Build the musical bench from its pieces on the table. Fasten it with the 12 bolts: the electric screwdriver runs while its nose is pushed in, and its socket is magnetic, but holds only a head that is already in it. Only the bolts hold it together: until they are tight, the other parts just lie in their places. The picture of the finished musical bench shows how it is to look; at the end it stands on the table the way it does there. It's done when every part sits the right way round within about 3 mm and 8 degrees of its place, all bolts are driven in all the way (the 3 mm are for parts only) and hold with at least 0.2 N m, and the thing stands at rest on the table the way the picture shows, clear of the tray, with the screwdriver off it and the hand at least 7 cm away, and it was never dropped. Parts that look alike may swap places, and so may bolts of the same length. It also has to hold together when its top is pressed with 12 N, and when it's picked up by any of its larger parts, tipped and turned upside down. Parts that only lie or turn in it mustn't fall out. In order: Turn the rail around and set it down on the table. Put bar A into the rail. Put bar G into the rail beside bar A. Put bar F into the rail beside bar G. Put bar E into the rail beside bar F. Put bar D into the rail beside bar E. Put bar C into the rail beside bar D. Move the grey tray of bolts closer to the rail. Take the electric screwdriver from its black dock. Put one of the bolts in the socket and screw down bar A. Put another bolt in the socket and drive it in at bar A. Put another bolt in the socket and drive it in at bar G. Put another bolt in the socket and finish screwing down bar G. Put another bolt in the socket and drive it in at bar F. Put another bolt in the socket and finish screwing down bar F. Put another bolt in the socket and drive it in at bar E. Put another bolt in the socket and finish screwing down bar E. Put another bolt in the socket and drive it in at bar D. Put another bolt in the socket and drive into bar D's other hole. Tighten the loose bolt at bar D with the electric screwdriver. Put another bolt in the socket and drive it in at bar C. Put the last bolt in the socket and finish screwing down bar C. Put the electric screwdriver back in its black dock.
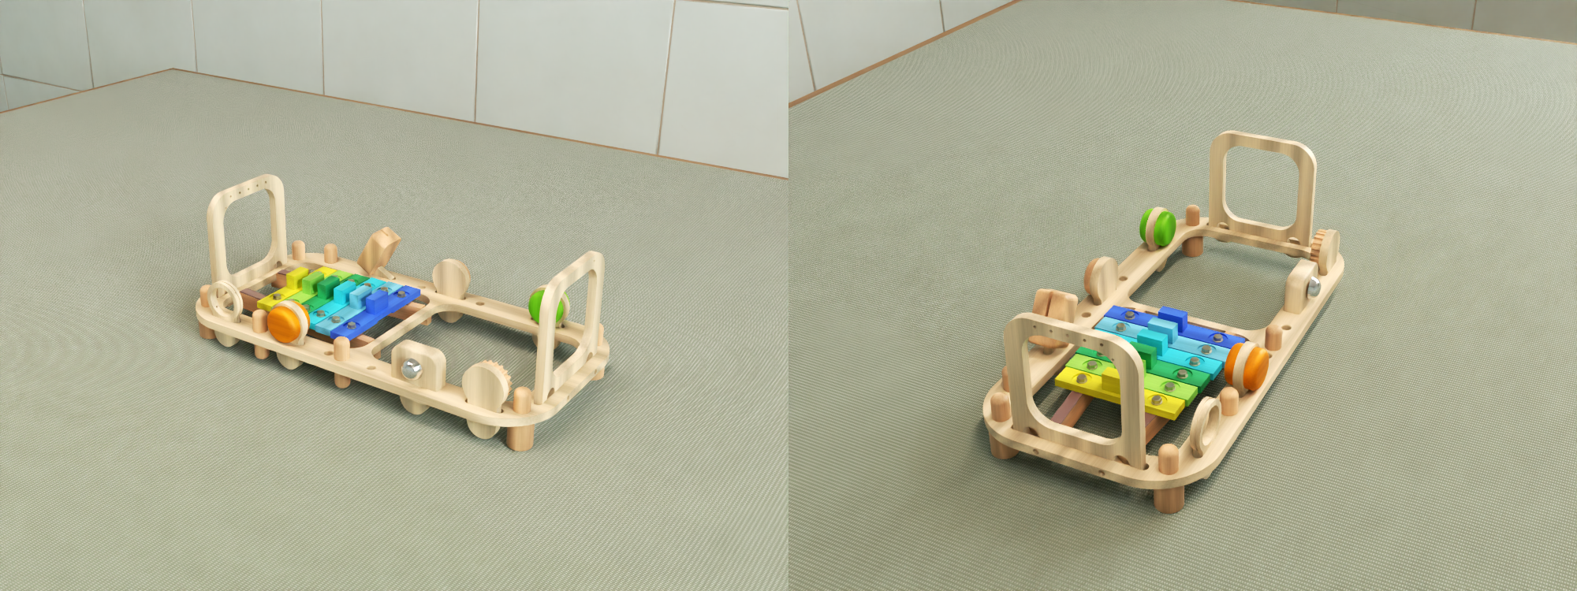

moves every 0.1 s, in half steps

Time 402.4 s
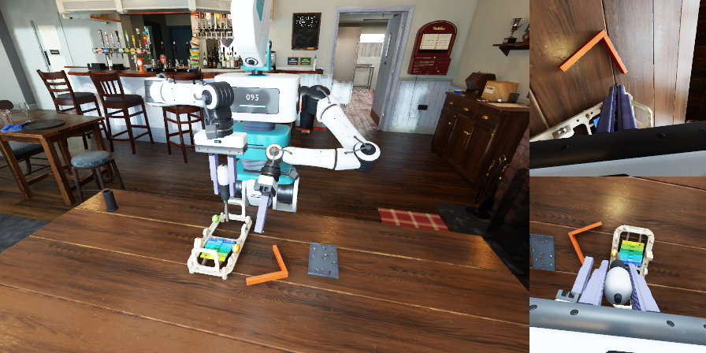C526 R475587410501600499402501519034e419526461 L496631418478579443476439425002e586575450

L477492502473570447500e473460467
L477492502473568445500
L477494502473568445500
L477494502472566442500
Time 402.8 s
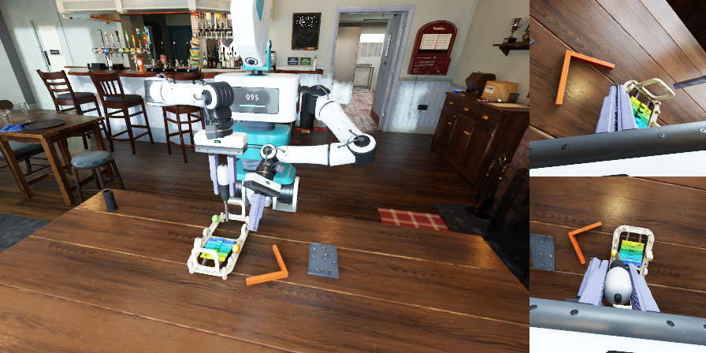C526 R475587410501600499402501519034e419526461 L493630418479575437420450467002e579566443

L475492502472564442500
L473492503472564440500
R501502506 L469490505472560442500
R504510515 L461486505473554447500e429454475
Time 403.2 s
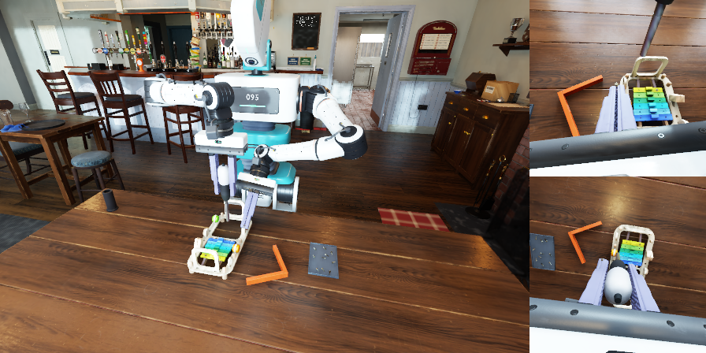C526 R475587410501600499402501519034e419526461 L488627417480569431402484513002e568558437

R503514517 L454486508482536462500
R501514518 L454488510
R503512517 L468492507500502498500
R505514517e492500501 L489498504
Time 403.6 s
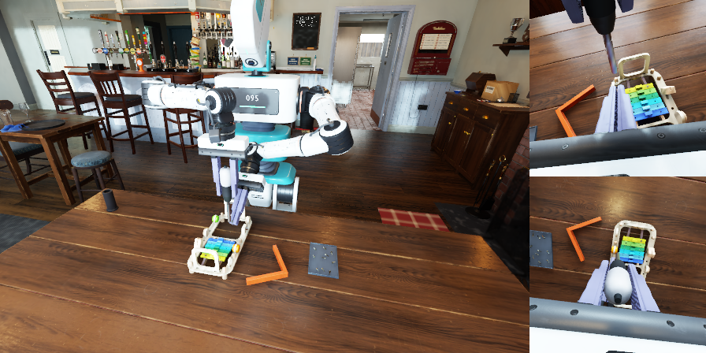C526 R476591414501600498402501519034e416528461 L479625418480567429404503529002e556554435

R504510513 L498500502
hold
hold
hold
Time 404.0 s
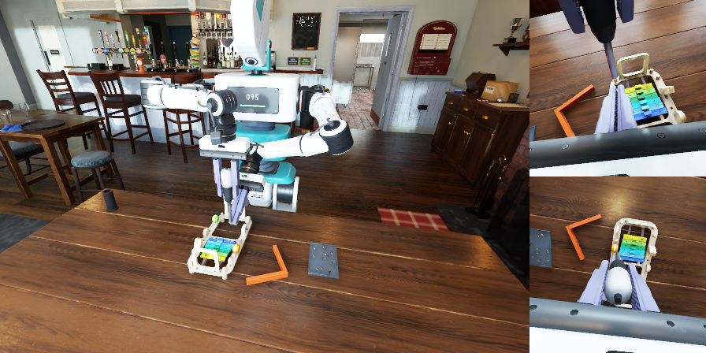C526 R476592415501600499402501519034e416528462 L479625418480567429404502529002e555553435

hold
hold
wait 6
R501498504500512500500
R503500509500530500500
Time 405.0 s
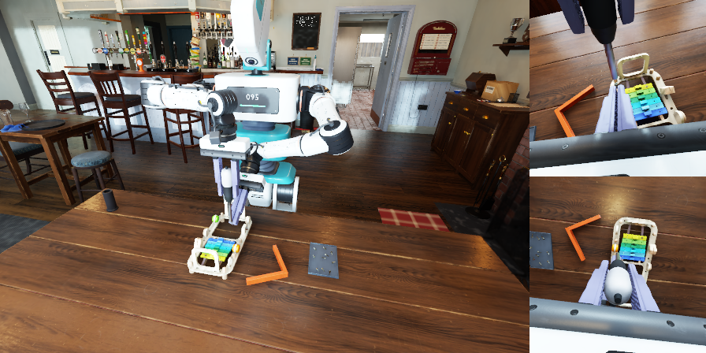C526 R477592416501600499403501526034e416528462 L479625418480567429404502529002e556553435

R504500511500538500500
R504500511500538500500
R503500509500526500500
R499502504 L500498500
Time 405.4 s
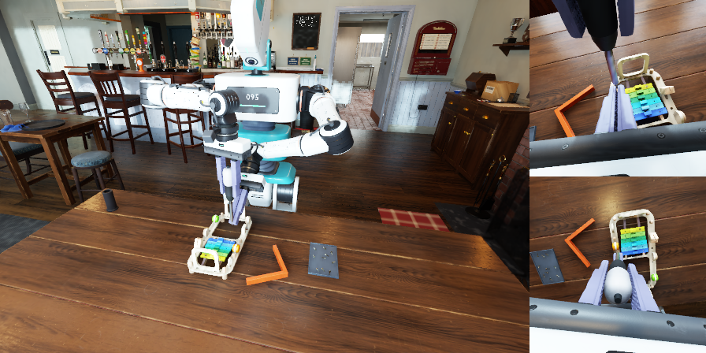C526 R477593418500600498412501547034e415527462 L479625418480567429404502529002e556553435

R500504502
hold
R500502500
hold
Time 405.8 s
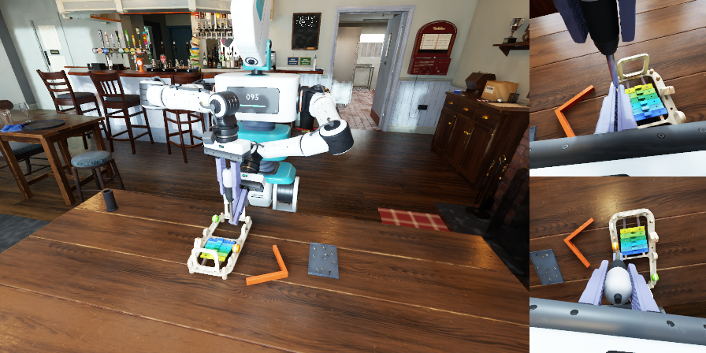C526 R477594418501600499412501547034e415528462 L479624418480567429404502529002e556553435

R502500500
R502502500
hold
hold
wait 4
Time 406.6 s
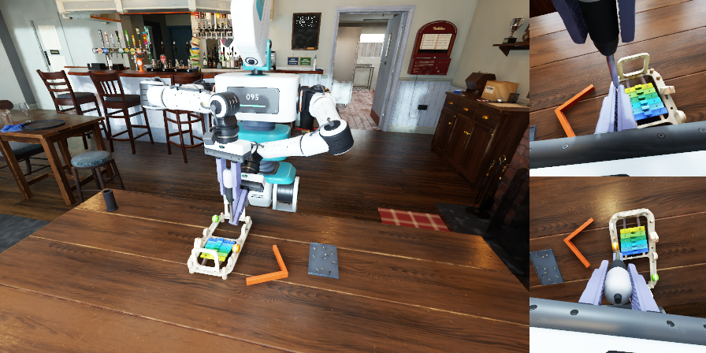C526 R477594418500600498412501547034e415528462 L479625418480568429404502529002e556553435

L500498502498500500500
hold
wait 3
L498500500500500500523
R500498498
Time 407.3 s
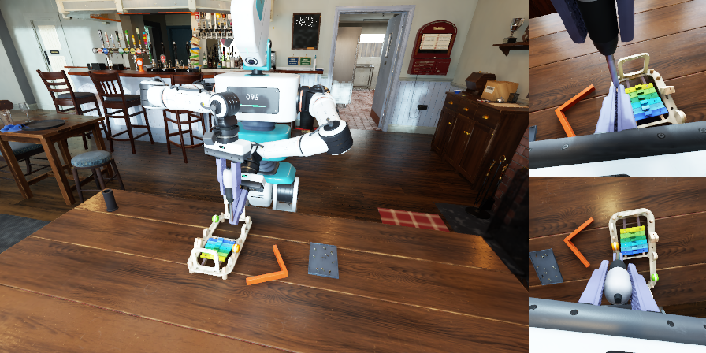C526 R477594418500600499412501547034e415528462 L479625418480567429404502529002e555553435

R500496498
hold
R502496500
R500496502500502500500 L502500500
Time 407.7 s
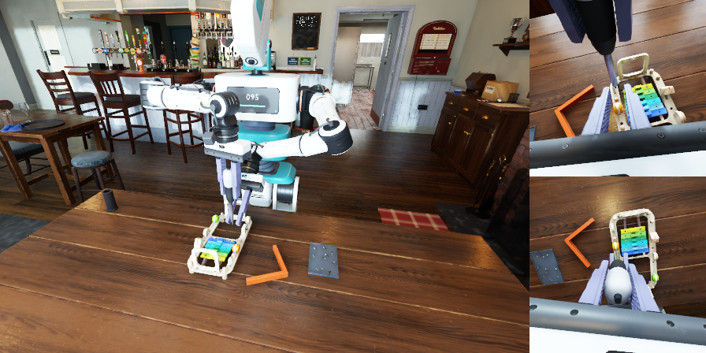C526 R477594418501600498412501547034e415528462 L479624418480567429404502529025e555553435

hold
R500498500
hold
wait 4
R499498496500498500500 L500494510
